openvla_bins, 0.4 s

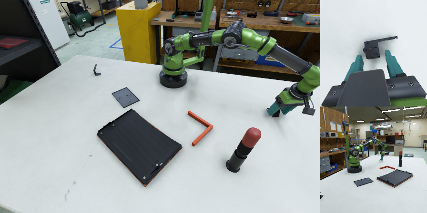R 537 22 703, 0 58 82, 100 -7 5, 56. Camera 542, -2 -73 -69

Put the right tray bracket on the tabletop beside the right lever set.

128 133 133 127 129 129 119
